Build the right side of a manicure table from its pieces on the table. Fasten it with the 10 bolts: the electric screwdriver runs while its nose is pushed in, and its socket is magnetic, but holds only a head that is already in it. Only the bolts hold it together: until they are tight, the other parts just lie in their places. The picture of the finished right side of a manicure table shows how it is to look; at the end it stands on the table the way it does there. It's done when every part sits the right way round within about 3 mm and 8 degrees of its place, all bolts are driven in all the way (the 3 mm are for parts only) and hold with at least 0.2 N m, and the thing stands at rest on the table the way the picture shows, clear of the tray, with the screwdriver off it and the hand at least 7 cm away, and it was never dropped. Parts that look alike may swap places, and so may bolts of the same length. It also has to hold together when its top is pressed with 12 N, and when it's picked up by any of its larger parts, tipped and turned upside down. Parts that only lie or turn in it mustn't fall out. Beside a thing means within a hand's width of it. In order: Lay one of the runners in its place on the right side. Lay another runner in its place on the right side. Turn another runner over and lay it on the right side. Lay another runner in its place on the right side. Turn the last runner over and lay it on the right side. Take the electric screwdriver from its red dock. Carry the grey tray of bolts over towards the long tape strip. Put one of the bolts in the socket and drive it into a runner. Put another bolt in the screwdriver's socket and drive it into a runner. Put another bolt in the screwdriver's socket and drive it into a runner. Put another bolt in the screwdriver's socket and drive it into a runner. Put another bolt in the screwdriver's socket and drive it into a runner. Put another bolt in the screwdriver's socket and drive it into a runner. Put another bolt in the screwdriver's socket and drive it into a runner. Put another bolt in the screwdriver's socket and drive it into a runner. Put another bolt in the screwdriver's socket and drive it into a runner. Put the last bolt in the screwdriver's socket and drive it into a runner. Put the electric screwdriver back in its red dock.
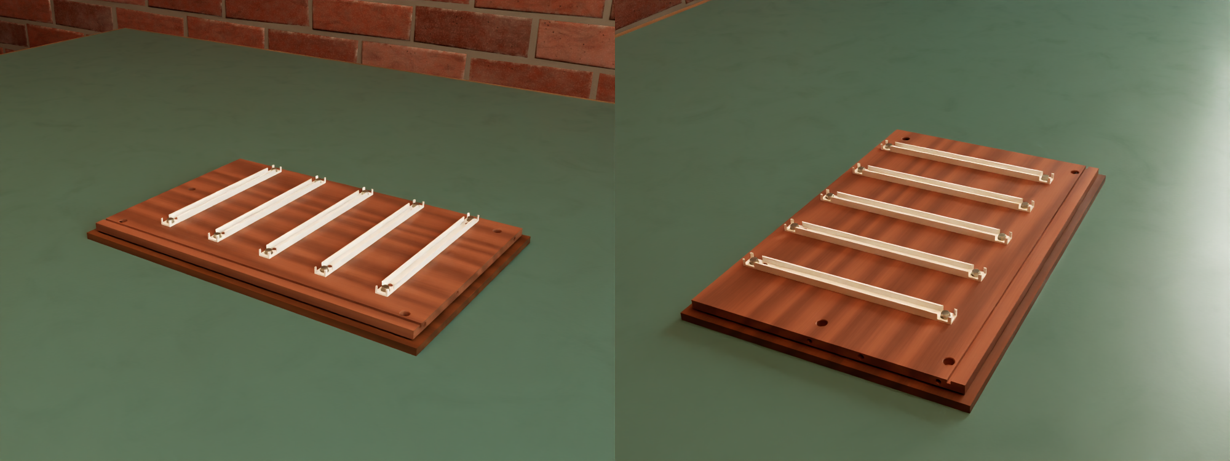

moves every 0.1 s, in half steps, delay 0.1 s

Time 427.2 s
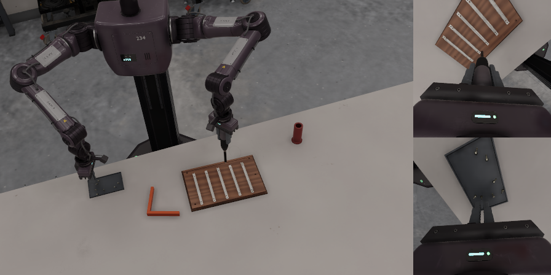C548 R349881540499600500497500400007e305767580 L493841553499600499422500563031e527749615

R498504500 L514514503
L504514502
L498512502
L496508502
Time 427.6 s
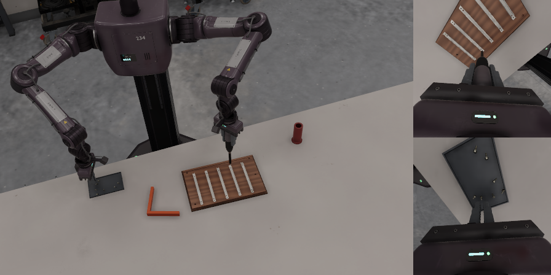C548 R349882540499600500497500400007e306768580 L496845553500600499422500563031e528751617

L498506504e499510492
L498502502
L500500502
hold
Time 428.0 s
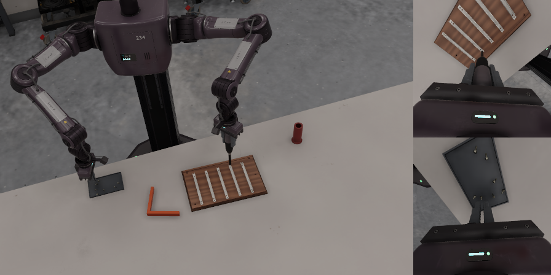C548 R349882540499600500497500400007e306767580 L496847553500600499422500563031e528753616

hold
hold
hold
hold
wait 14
